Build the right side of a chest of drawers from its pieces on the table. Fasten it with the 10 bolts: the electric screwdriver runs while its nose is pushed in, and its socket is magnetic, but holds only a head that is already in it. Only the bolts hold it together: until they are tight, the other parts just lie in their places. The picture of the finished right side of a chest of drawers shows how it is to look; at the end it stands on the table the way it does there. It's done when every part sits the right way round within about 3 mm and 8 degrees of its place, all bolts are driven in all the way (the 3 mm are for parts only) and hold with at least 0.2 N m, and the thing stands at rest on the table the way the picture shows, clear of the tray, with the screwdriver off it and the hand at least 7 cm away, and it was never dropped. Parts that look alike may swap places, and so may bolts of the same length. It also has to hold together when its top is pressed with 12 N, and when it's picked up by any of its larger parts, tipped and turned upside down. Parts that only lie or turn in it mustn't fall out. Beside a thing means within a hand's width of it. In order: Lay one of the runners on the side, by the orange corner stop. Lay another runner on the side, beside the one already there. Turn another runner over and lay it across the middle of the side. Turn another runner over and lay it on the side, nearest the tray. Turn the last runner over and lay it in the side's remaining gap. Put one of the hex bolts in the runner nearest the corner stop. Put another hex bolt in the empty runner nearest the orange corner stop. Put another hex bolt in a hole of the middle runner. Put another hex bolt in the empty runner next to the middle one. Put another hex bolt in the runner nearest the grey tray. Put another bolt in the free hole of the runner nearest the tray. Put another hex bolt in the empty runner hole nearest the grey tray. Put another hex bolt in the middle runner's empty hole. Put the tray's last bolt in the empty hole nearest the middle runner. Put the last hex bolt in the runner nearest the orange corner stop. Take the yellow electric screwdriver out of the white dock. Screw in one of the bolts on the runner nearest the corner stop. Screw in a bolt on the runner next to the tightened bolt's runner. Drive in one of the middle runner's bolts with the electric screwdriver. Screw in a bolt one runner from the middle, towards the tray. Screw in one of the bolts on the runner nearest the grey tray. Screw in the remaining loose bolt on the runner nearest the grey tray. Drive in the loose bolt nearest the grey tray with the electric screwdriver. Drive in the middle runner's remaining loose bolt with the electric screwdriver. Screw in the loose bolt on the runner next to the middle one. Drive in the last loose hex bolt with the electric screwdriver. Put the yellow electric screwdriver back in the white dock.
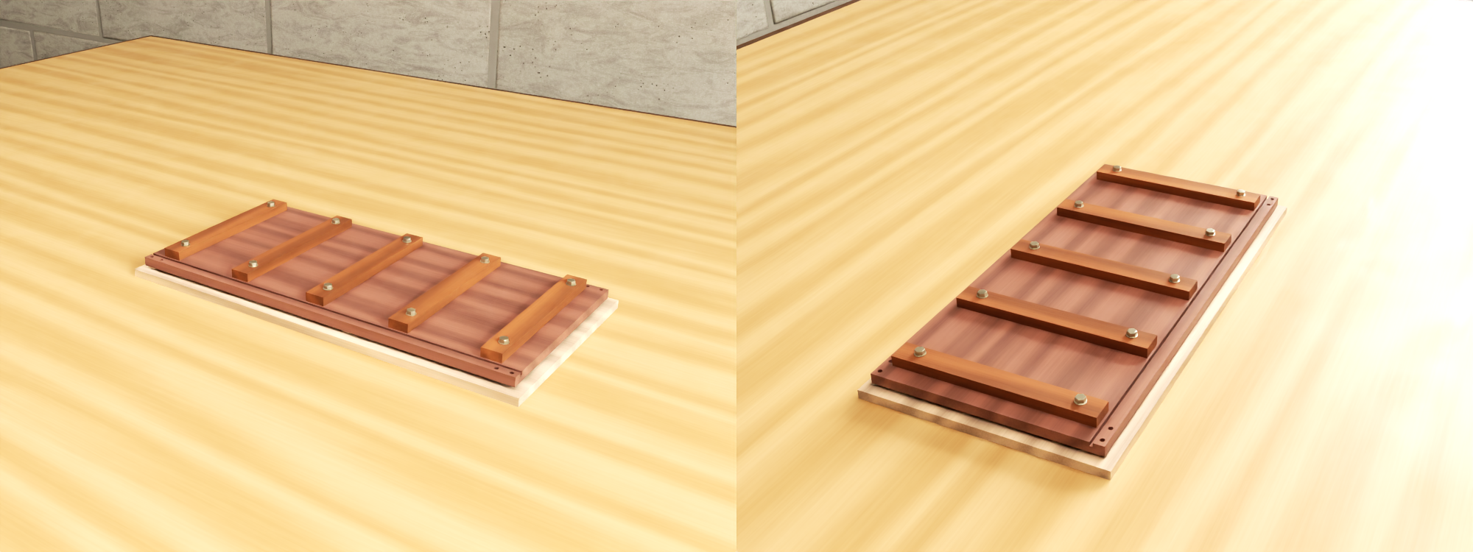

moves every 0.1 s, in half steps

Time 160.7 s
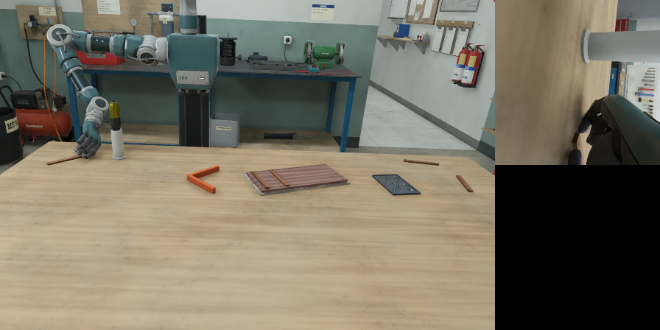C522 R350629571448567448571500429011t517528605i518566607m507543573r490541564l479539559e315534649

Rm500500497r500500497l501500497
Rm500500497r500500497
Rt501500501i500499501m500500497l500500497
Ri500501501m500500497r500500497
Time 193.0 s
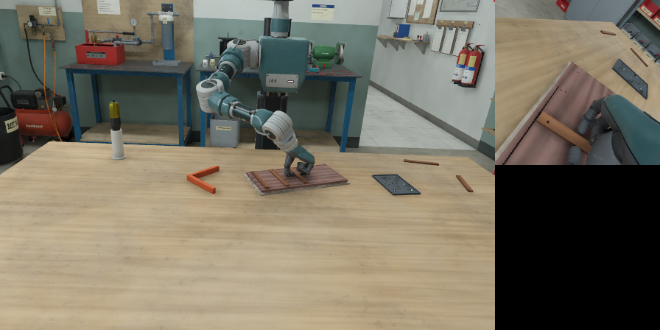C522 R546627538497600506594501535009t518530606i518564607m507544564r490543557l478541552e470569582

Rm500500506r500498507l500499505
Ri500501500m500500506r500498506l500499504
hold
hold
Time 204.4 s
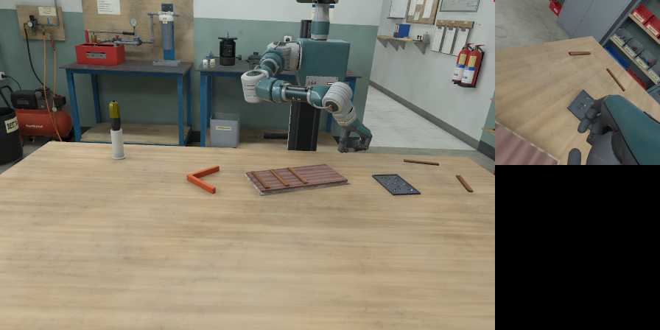C522 R592603539496600506593501535012t517528606i518567607m507544574r490540566l478539559e513559580

B499573501
B499571501
B499567501
B499561501
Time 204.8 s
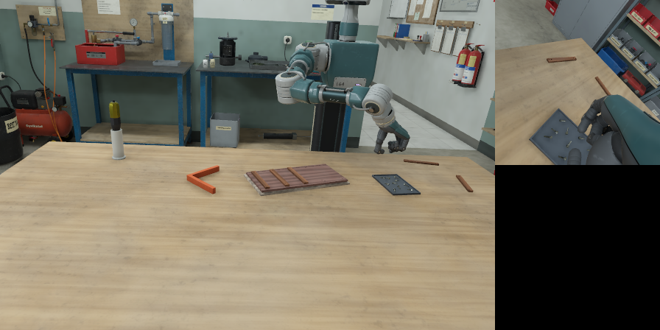C522 R621603539496600506593501536012t517528606i518567607m507544574r490540566l478539559e542559580

B499554501
B499546501
B500538500
B500527500
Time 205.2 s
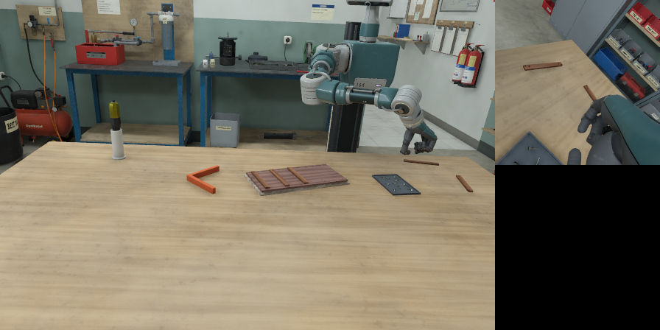C522 R641603540496600506593501536012t517528606i518567607m507544574r490540566l478539559e562559580

B500517500
hold
hold
hold
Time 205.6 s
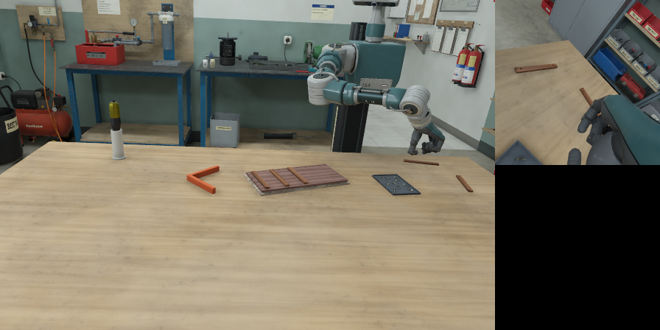C522 R645603540496600506593501536012t517528606i518567607m507544574r490540566l478539559e566559580

hold
hold
hold
hold
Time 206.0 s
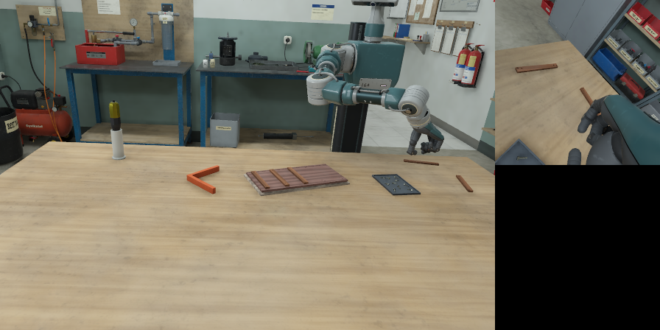C522 R645603540496600506593501536012t517528606i518567607m507544574r490540566l478539559e566559580

hold
hold
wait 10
R502496504500502500500
R505482510502510500500
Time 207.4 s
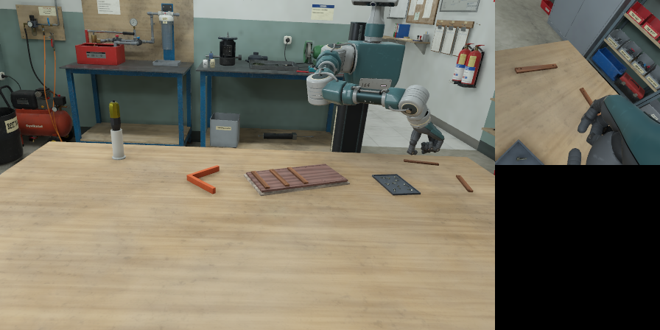C522 R645603540497600506594501535012t517528606i518567607m507544574r490540566l478539559e566559580

R507470520504520502500
R510470533506536502500
R515480543508548501500
R517490547508556501500
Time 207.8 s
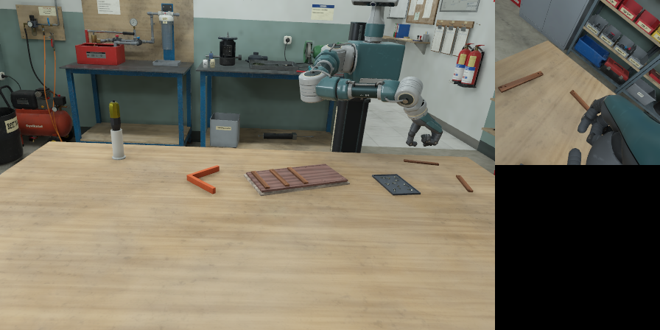C522 R647598547498599511600501509012t517528606i518567607m507544574r490540566l478539559e560557582

R519498547510558499500e453492519
R517504549510558497500
R515506549510558497500
R513508549510560497500
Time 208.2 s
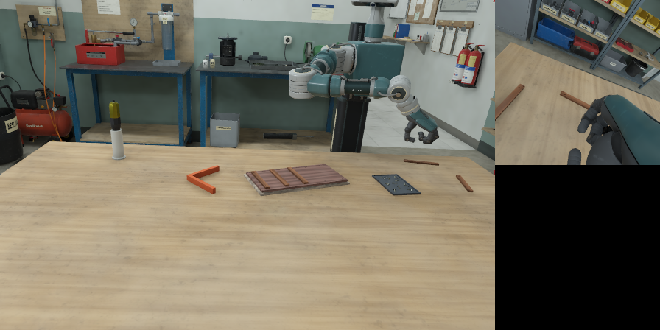C522 R651599556505598517595501469012t517528606i518567607m507544574r490540566l478539559e551556586

R513512549510560497500
R515514551510558495500
R517516551510558493500
R520518553508560493500
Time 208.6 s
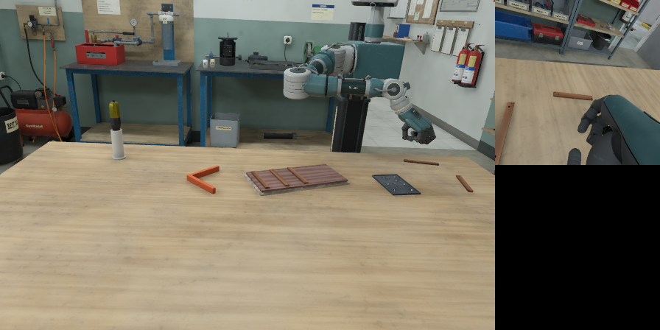C522 R654602566516597519575501434012t517528606i518567607m507544574r490540566l478539559e546556589

R517520551508560493500
R517524551505558492500
R515526549505558492500
R515528551503560492500
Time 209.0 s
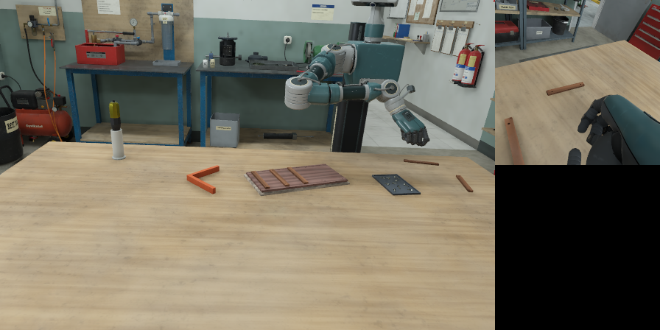C522 R657606576528595514543501410012t517528606i518567607m507544574r490540566l478539559e548565590

R516528553503560490500
R516532553501558490500e554572504
R516536553501558490500
R517544551499556492500
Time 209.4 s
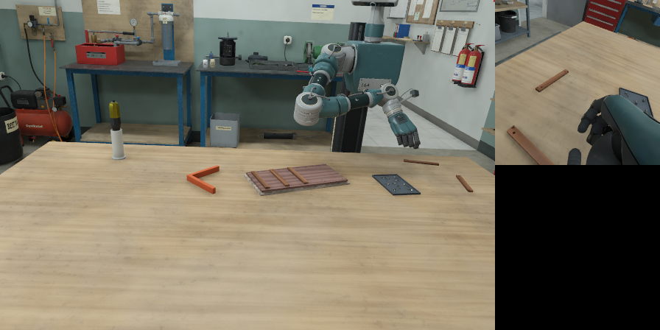C522 R660613585539592501504500400012t517528606i518567607m507544574r490540566l478539559e558580591

R517552547499552492500e572578521
R512552535500538496500
R508544524500524498500
R503526510
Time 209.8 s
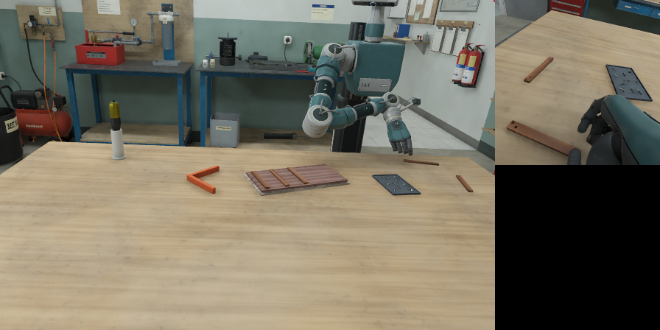C522 R662622591541591492480500402012t517528606i518567607m507544574r490540566l478539559e569593595

hold
hold
R502500502
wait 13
R502506502
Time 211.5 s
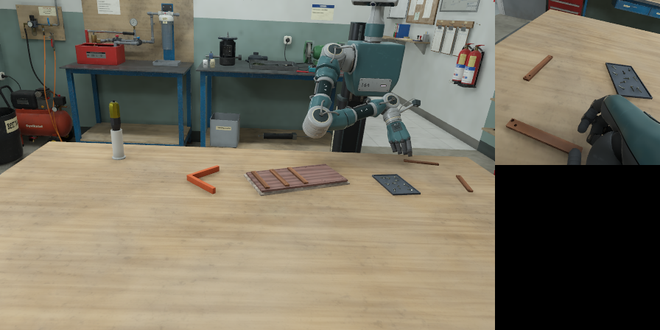C522 R662622591541591492480500402012t517528606i518567607m507544574r490540566l478539559e570594596

R504514502
R504518502
R506518502
R506518502
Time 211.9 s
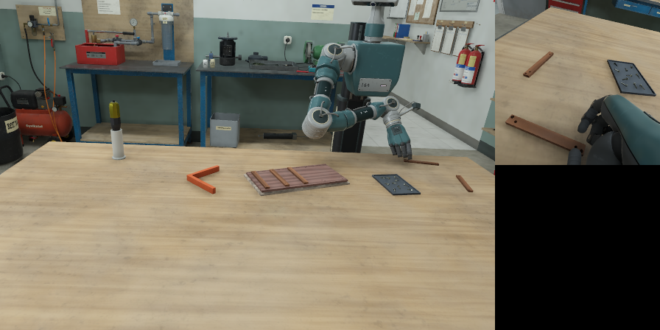C522 R663626591541591492480500402012t517528606i518567607m507544574r490540566l478539559e569595597

R506520502
R504518502e498500502
R502514502
R502508502
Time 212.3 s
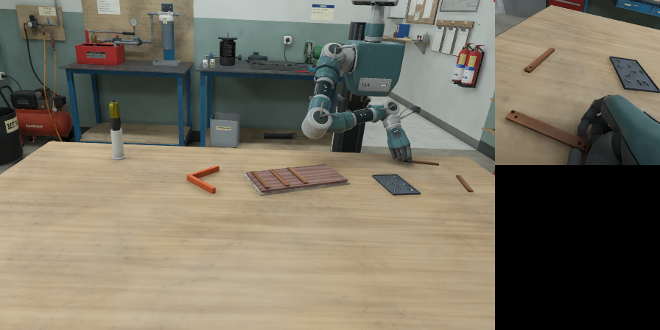C522 R663629591541591492480500402012t517528606i518567607m507544574r490540566l478539559e569595597

R500504502
hold
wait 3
R502502502
R502504502
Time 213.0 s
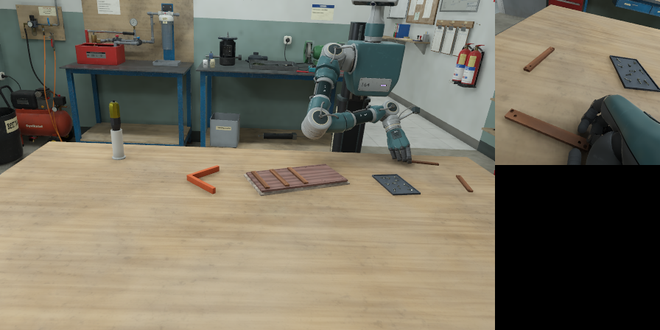C522 R663630591541591492480500402012t517528606i518567607m507544574r490540566l478539559e569596598

R502506502
R502506502
R502506502
R502508502t500502501i500498501
R502506500t500501500i500498500
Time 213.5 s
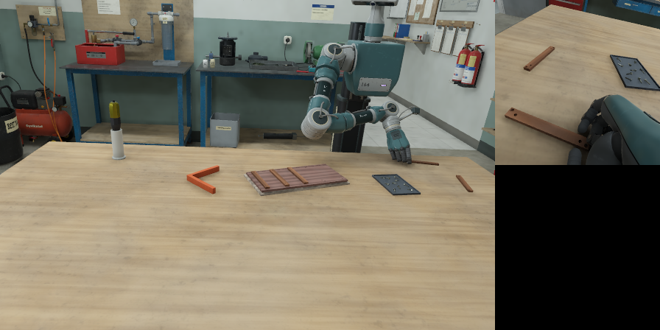C522 R663630591541591492480500402012t517528606i518567607m507544574r490540566l478539559e569596598

Rt500504500i500496499m500500498r500501498l501500498
Rt500506499i500495498m500500497r500500497
Rt500506499l501501497
R500504502i500497499m500500497r500500497
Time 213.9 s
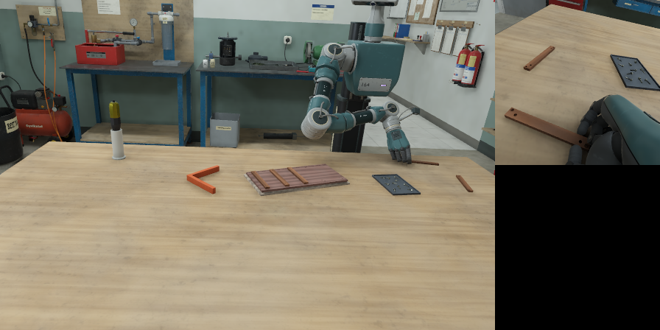C522 R663631591541591492480500402005t518533605i518562606m507544571r490540563l479539557e569596598

Rt500503500i500497500m500500497r500500497l500500498
Rm500500497l500500498
R500504502t500503500i501497500m500500497r500500497l500500498
Rt500504499i501496499m500500497l500501498
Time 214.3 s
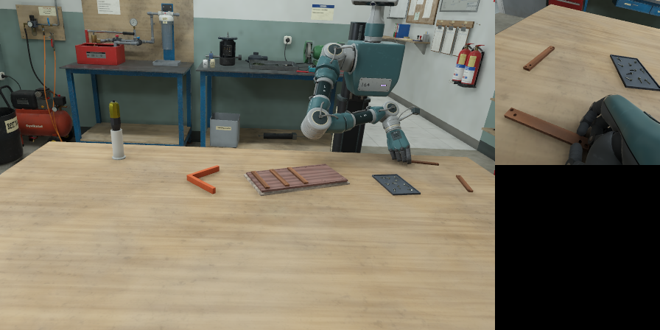C522 R663631591541591492480500402003t518534605i518561606m507544568r490540561l479540555e569596598

Rm500500497r500501497l500501498
R502506502t499504499i500496499m500500497l500501498
R502506502500500500500r500501498l500501498
Rm500501498
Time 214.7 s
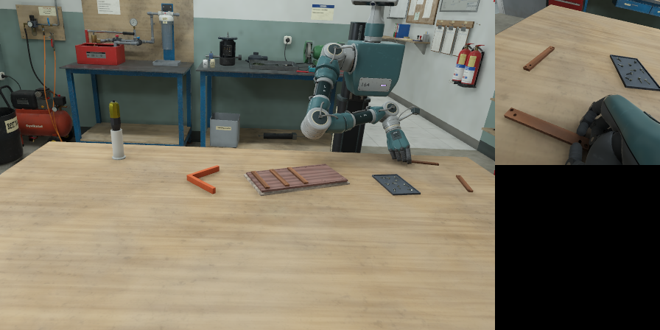C522 R663630591542591491480500402003t518534605i518561607m507544564r490541557l479541552e569596598

Rr500501499l500501499
hold
Rr500501499
Rr500502499e505652692
hold
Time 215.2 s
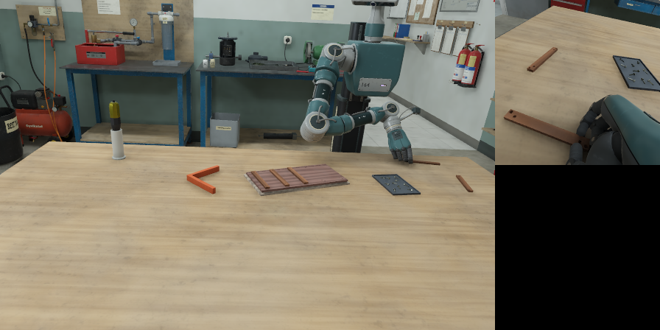C522 R665630592543590493482501402003t518535606i518561607m507545563r490543556l478542551e569601603

Rt500505498i501495498
R486502499
R496488494498500504500
R499470492501494510500
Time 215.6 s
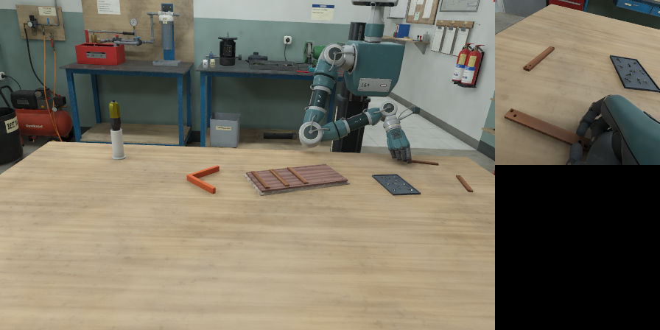C522 R663629591540591492480500402003t518535606i518560607m507545563r490544556l478542551e570615622

R503454488501484520500
R505452484502476528500
R507456480502472534500e537460429
R507462478502470536500
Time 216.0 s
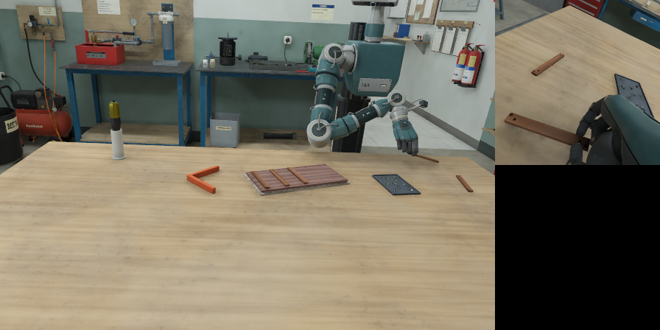C522 R663620587522598498497499400003t518535606i518560607m507545563r490544556l478542551e576610611

R505464478501470538500
R505466480499470538500
R505466480497470538500
R505468480494470536500t501505498e528442442
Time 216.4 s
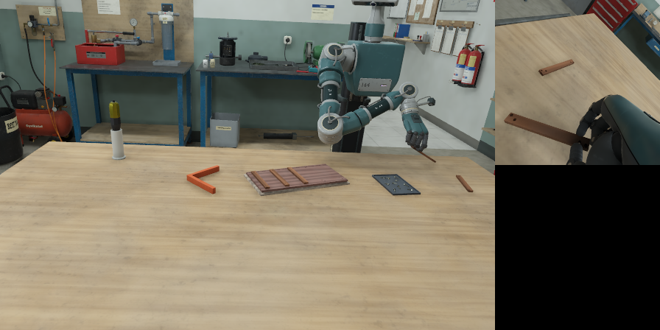C522 R662614583496600499518500402003t518535606i518560607m507545563r490544556l478542551e584601599

R507470478492470537500e520424433
R507472478490470535500e518412433
R507474480488470535500i501495498e518418445
R505476482486472533500e517422455
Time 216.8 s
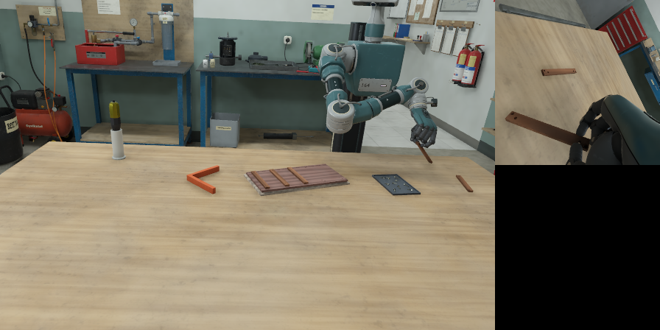C522 R662608578473596489538500408003t518535606i518560607m507545563r490544556l478542551e588585586

R505476484484470533500e517412457
R505478482482470533500e515398457
R505480482482470531500e518392463
R505482484480470529500e520402473
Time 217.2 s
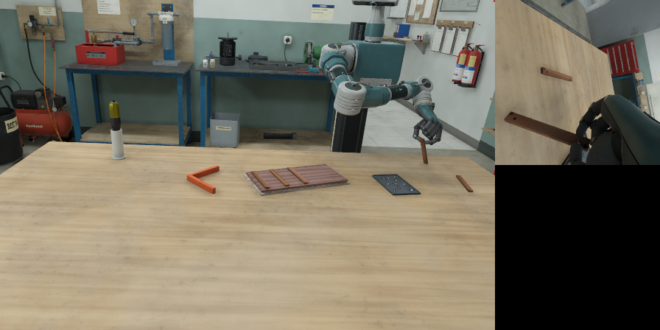C522 R663604573457585470557499418003t518535606i519560607m507545563r490544556l478542551e592566578

R503486484478470530500
R503488484478470530500
R503490482476472528500
R503492482474472526500
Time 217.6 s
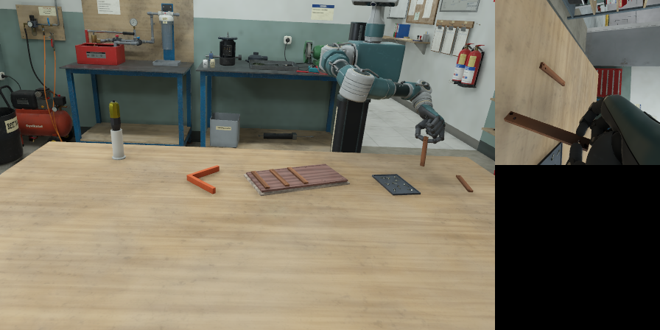C522 R663601568450568447572500431003t518535606i519560607m507545563r490544556l478542551e595554576

R503494484474470524500
R503496484471468522500
R503500484469470520500
R501504484469470518500
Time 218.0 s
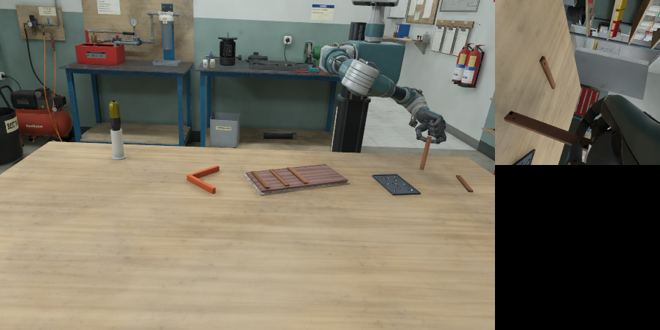C522 R663600564454548425585499448003t518535606i519560607m507545563r490544556l478542551e597547575

R501504484469470518500e498484500
R499506482467470516500e486504499
R499508482467472514500e474526500
R499512484471474512500e466538500
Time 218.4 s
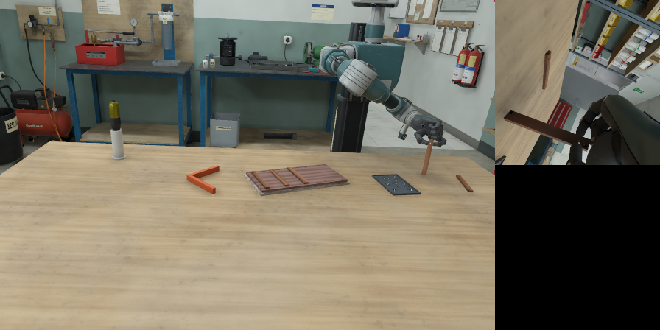C522 R664600559467524409594500466003t518535606i519560607m507545563r490544556l478542551e595547575

R499510488475478510500e466534502
R500516494482486505500e472534504
R500516498e480530505
R502514500498498500500t501505498
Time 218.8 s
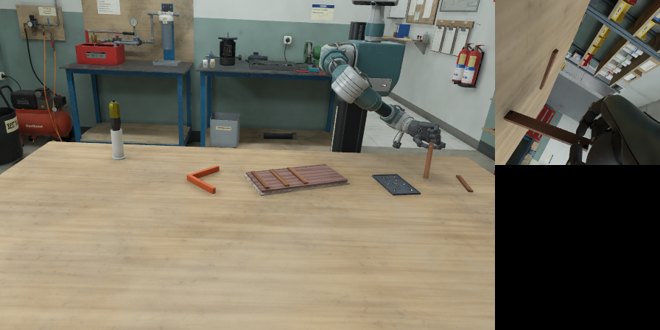C522 R664602558474514404597499474003t518535606i519560607m507545563r490544556l478542551e590554576

R502508502
hold
hold
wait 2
Rt501504498i500496498
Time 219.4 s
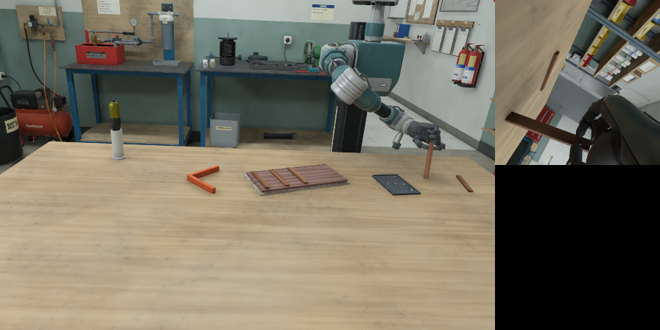C522 R664603558475514404597499474003t518535606i519560607m507545563r490544556l478542551e589555576

Rt500502499i500498499
Rt500499500i501500500e494508500
R503506510506500500500t500499500i501500500e488524505
R505512522514500497500t501500500e481542509
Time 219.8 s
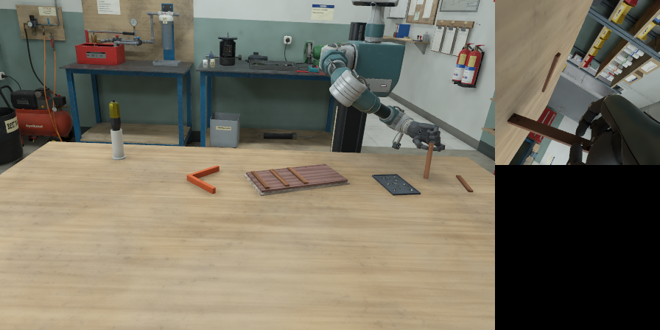C522 R664604559475517405597500474004t518534606i519560607m507545563r490544556l478542551e588557576

R510516531518500495500t500500501i499500500m500499502r500499502l500499501e479552513
R512520535520500495500m500499506r500498504l500498503e481560517
R512524535522500495500m500498507r500496505l501498506e481560519
R510528533522500495500t500499500m500499507r500498506e481560521
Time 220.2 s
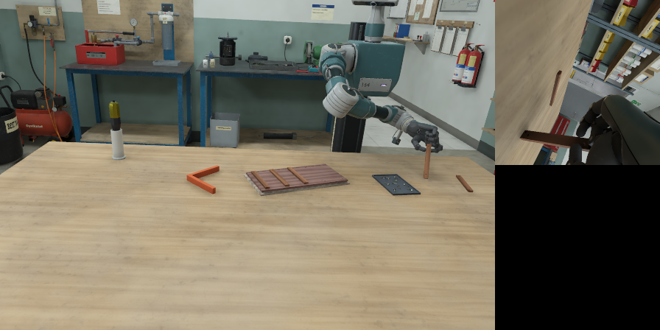C522 R666609565475532408597500474003t518534607i518560607m507543569r490540560l479540555e584568579

R510530529522500495500m499500506r500500504l500499503
R508532528522500495500m500500502r500501503l500500502
R508532526522500493500m500500502r500500502l500500502
R506534524522500493500m500501502r500500502
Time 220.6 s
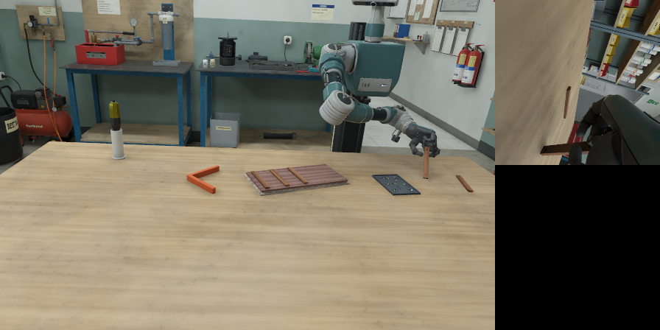C522 R667616571477546414597500474003t518533607i518560607m507543573r490541564l479540558e583576582

R505534520520500495500r500500502
R505538516522500495500r500500502l500499501
R505538512522500495500
R505540508522500495500
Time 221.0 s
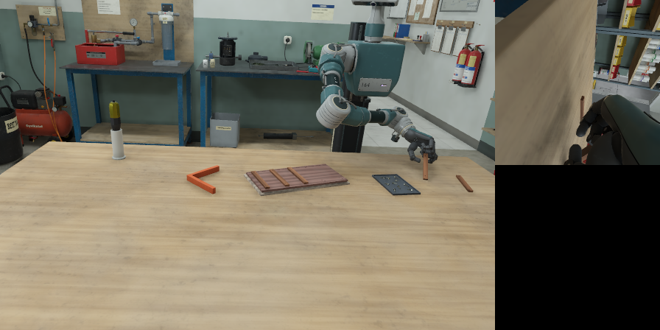C522 R668624574479559422597500474004t518533607i518560607m506544574r490540566l479539560e580580584

R504536506520500495500
R502532506516500495500t500498500i500503500e488506505
R502518506510500497500t499494501i499506500
Ri499506500
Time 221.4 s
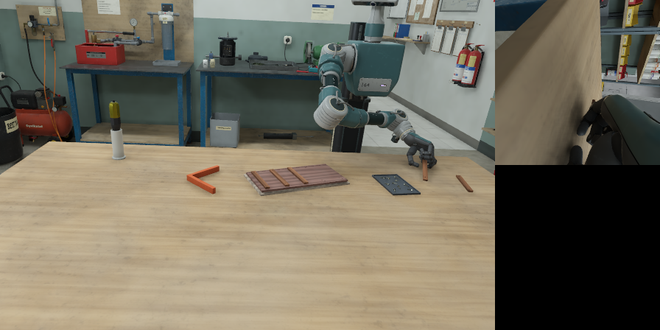C522 R668629575481567428596500474008t516531606i518563607m506544574r490540566l479539560e579581585

Rt501494502i499506501
R500506502t502495500i499505501
Rt502496500
R500506502500500500500i499504502
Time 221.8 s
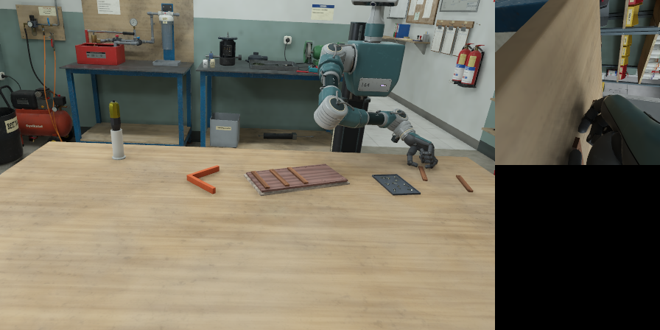C522 R668629575481567428597500474013t516527606i518566606m506544574r490540566l479539560e579581585

Rt502497501
Rt501502500i500499500m500500499r500500499
Rt501505499i500496499m500500497r500500497l501500498
Ri501495499
Rt502505499m500500497r500500497l501501497
